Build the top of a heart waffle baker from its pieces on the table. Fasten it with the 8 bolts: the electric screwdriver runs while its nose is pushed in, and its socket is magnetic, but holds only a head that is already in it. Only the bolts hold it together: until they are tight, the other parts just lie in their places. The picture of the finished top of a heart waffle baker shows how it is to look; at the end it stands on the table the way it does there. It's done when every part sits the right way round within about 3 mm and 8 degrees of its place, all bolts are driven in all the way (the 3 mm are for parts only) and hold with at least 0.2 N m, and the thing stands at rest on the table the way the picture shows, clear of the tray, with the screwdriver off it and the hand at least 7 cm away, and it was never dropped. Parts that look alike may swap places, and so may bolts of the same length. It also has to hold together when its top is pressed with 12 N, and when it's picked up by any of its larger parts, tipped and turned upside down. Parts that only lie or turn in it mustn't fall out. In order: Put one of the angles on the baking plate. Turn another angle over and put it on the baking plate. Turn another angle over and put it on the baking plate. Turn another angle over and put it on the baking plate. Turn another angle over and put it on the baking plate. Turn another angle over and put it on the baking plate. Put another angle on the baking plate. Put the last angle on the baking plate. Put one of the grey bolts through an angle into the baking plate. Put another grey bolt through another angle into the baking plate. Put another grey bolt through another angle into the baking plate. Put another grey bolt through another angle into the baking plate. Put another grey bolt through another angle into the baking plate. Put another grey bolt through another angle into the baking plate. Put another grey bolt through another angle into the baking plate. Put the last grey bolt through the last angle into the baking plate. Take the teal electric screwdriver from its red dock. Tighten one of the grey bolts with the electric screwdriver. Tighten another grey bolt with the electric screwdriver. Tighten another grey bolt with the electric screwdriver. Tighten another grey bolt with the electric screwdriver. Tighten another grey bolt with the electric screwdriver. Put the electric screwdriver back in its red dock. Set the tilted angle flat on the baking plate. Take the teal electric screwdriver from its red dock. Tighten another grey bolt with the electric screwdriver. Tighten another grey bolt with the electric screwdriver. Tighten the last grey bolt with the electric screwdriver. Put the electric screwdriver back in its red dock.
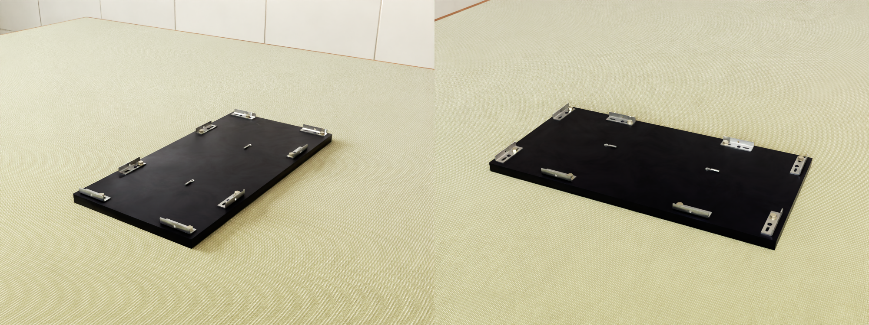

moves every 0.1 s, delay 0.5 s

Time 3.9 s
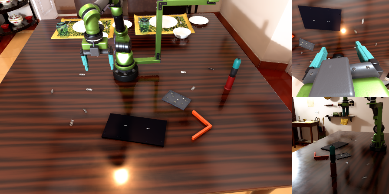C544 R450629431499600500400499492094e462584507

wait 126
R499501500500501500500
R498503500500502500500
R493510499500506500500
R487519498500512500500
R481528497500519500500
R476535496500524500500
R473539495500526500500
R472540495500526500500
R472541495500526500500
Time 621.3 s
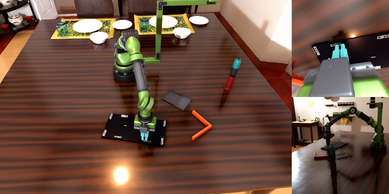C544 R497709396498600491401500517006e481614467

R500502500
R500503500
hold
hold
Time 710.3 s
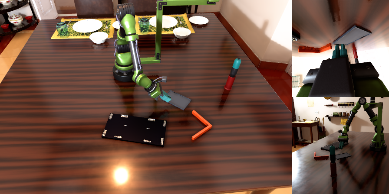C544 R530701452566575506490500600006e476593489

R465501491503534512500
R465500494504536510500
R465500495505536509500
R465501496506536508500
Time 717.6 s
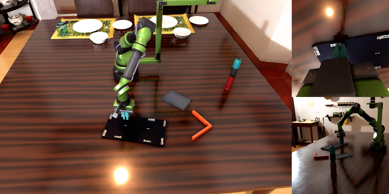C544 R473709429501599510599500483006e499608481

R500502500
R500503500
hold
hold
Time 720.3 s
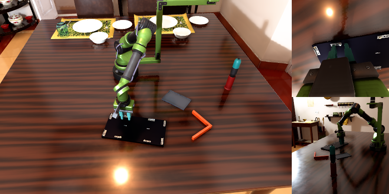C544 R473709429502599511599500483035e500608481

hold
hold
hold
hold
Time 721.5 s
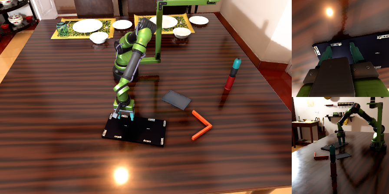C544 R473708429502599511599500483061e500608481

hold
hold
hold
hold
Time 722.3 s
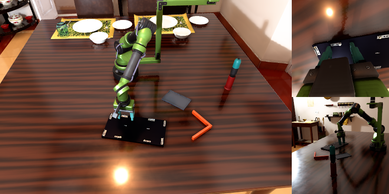C544 R473708429502599511599500483061e500608481

hold
hold
hold
hold
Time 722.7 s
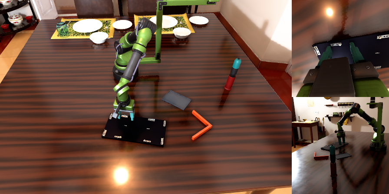C544 R473708429502599511599500483061e500608481

hold
hold
hold
hold
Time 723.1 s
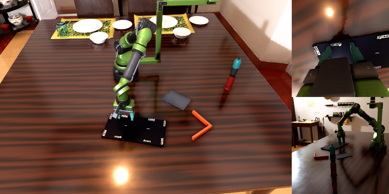C544 R473708429502599511599500483061e500608481

hold
hold
hold
hold
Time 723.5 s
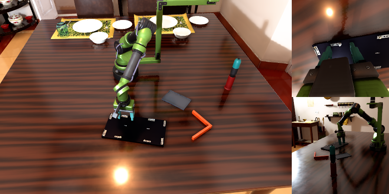C544 R473708429502599511599500483061e500608481

hold
hold
hold
hold
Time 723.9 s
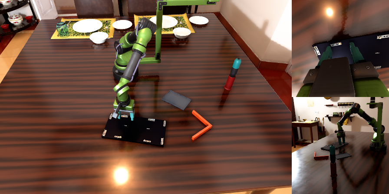C544 R473708429502599511599500483061e500608481

hold
hold
hold
hold
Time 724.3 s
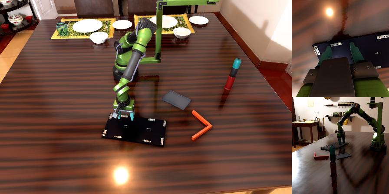C544 R473708429502599511599500483061e500608481

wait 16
R500498500
R500495500500500500516
R501487500
R502478501
R506473503499495500500
R511472506499489500500
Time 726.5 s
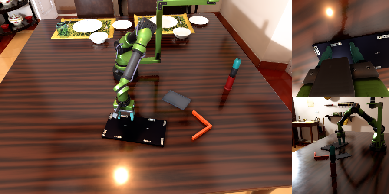C544 R473708429502599511599500483061e500608481

R519472510500481500500
R527472514499473500500
R533471517499468500500
R536471518499466500500
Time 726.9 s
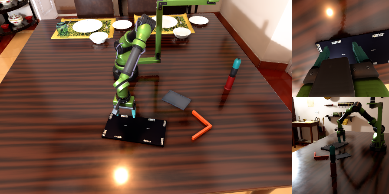C544 R473701429501599510599500484077e499605484

R537471518499465500500e478480527
R536472517500465499500e471482522
R535471517500465499500e474486517
R536471518499465499500
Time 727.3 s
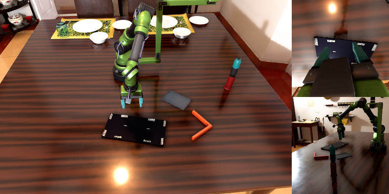C544 R481690433499600508599500512077e498597495

R536471518499465499500e485493513
R535472517500465499500
R534474516500466498500
R535478518501465498500
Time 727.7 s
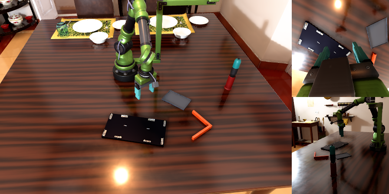C544 R499675442495600505575500566077e489588508

R536486518501465499500e500500501
R536495517500465499500
R535499517500465500500
R536499518499465502500
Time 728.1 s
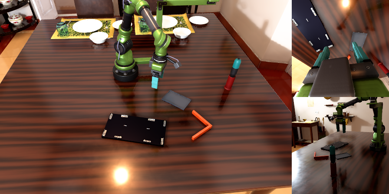C544 R515662450495600500529501596077e482584514

R536500517498465504500
R536500516497465505500e514505493
R537500515495466506500
R537500514493466505500e514506494
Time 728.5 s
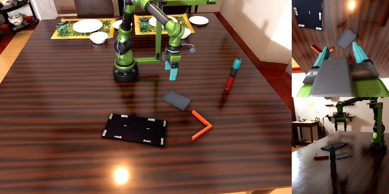C544 R529657456496600499482501598077e482584515

R538500516493465504500
R537500515492465503500e511505496
R538500516491465502500
R538500515491465501500e510505498
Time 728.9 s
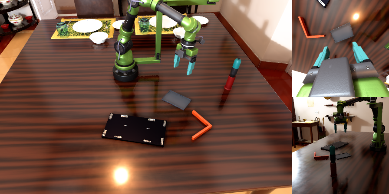C544 R547657465492599491428500570077e488586514

R539500516491465500500
R540500515491465498500
R540499517492465497500
R540500519492465496500
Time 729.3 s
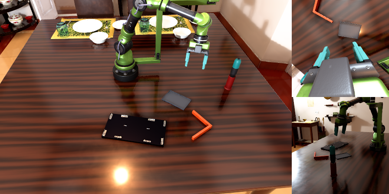C544 R564657472494597475403500522077e494589512

R540500519492465495500
R540499519493465494500e503504492
R540498519494465493500
R540498520495466492500
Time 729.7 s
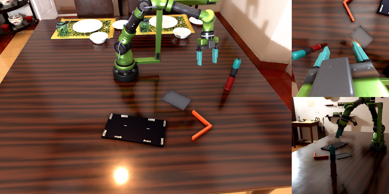C544 R582657479512592464405500468077e499591512

R536498519497469492500
R530498515498474493500
R520499510499483495500
R510501505500491497500
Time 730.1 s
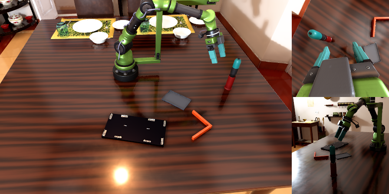C544 R600656487538586467435499424077e501592511

R504500502500496498500
hold
R500500500
hold
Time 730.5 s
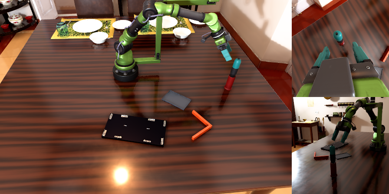C544 R615656495558580484474499403077e504596505

hold
hold
hold
hold
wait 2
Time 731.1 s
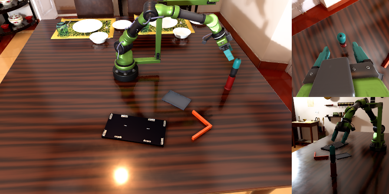C544 R617656496560579487479500402077e505597503

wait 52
R500501500500500500484
R501501500
R503505499
R507509498
R510514497
R512519496
R514520495
R514520495
R514521494
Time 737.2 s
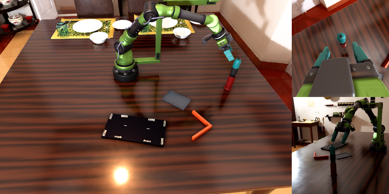C544 R617657496560579487479500402069e506598503

R514521495
R513519496
R511515497
R508511498
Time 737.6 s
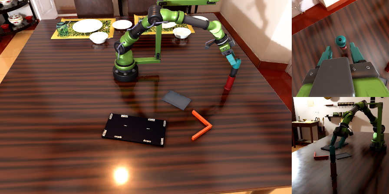C544 R622664494560579487479500402061e512603501

R505506499
hold
hold
hold
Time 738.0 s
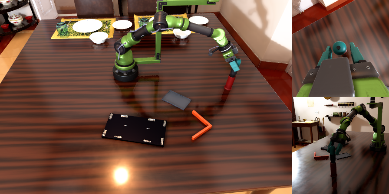C544 R629673492560579487479500402061e518610500

hold
hold
hold
R500500500500500500460
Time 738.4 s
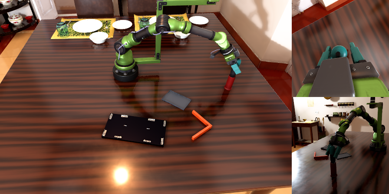C544 R631676491560579487479500402061e521613500

hold
hold
hold
hold
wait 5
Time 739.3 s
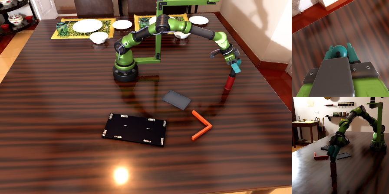C544 R631676491560579487479500402040e521613500

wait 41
R500497500
R500492500
R500483500
R501475500
R500470501
R500470501
R500471501
R500471500
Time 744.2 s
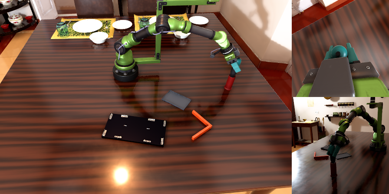C544 R631676491560579487479500402040e520612500

R499470499
R497472497500502500500
R493476491500506500500
R487481483500511499500
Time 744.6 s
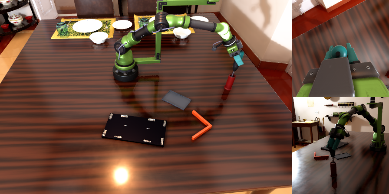C544 R631664492560579487479500402040e519610501

R478489474500518500500
R471495466500524500500
R466499460500528500500
R464502459500528500500
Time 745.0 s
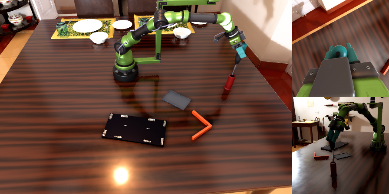C544 R630650491560579485477500403040e518608503

R466508463500526501500
R471515470500523501500e495498496
R481522480499515500500
R489527488500508500500
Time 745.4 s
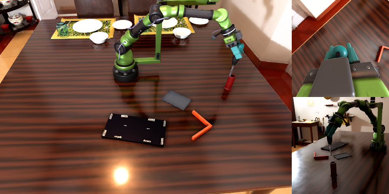C544 R619646478553578468449500414040e512602505

R495528496500504500500
R499528499
R500528501
R499527501
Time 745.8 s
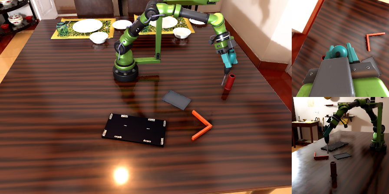C544 R606651463538578451421500439040e508598506

R499524501
R499520501
R499514500
R500507500
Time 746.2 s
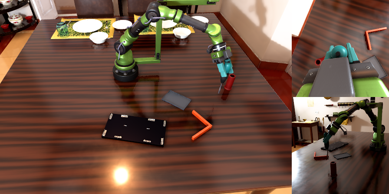C544 R604664461536578449418500443040e509599505

hold
hold
hold
hold
